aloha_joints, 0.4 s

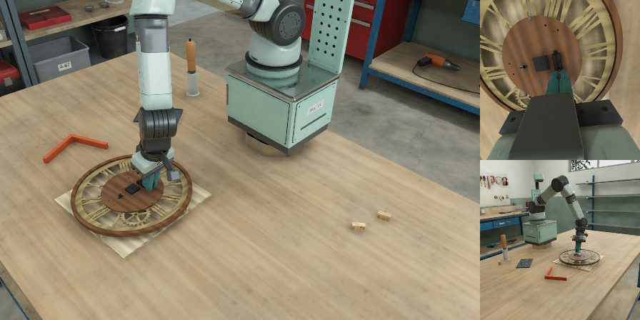R joints 12 56 22 111 -70 37 152, 441 -50 53, 1 -28 -96, -100 -7 1, 6. Camera 889 698 791, -57 -54 -62, -70 71 2
[0.210, 0.979, 0.387, 1.933, -1.226, 0.650, 2.650, 0.06]

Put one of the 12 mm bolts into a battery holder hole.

[0.215, 0.995, 0.393, 1.927, -1.247, 0.653, 2.667, 0.00]
